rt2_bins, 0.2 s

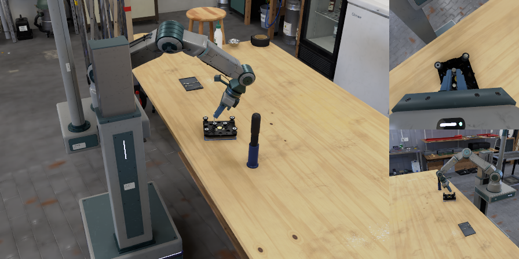R -156 -422 102, 26 43 -87, 84 -54 -1, 11. Base. Camera -1564 210 1006, 79 -30 -54, -36 -93 -1

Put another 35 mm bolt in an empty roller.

0 128 128 126 128 128 128 255 128 128 128
